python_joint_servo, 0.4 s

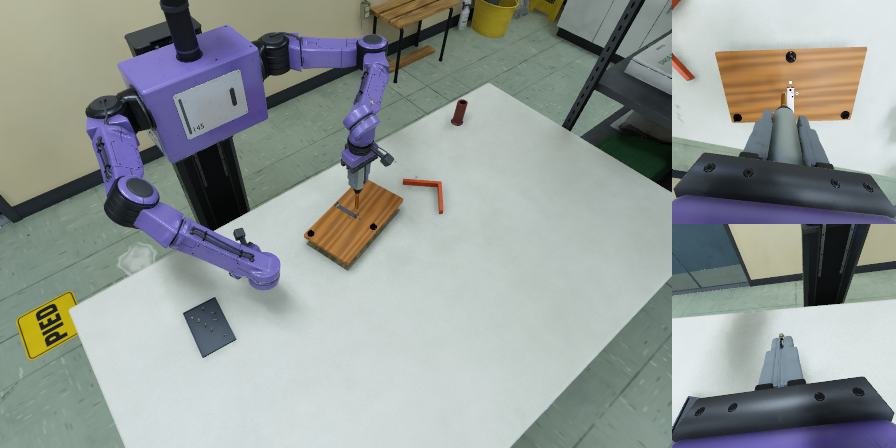R joints 92 18 49 70 9 -131 78, 391 -164 86, -85 -10 -51, -12 99 0, 3. L joints 90 58 92 109 -53 -112 -90, 484 235 199, 1 1 -100, 3 -100 -1, 32. Torso joints 740. Base. Camera 1097 -345 1088, -47 38 -79, 63 78 0
right.servo_j([1.603, 0.321, 0.859, 1.217, 0.150, -2.281, 1.361])
right.gripper.move(0.003)
left.servo_j([1.573, 1.006, 1.607, 1.902, -0.928, -1.959, -1.575])
left.gripper.move(0.032)
torso.move(0.740)
base.move(0.000, 0.000, 0.000)

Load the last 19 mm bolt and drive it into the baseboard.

right.servo_j([1.549, 0.619, 0.858, 1.334, 0.417, -1.889, 1.430])
right.gripper.move(0.005)
left.servo_j([1.545, 1.006, 1.645, 1.906, -0.924, -1.986, -1.558])
left.gripper.move(0.000)
torso.move(0.738)
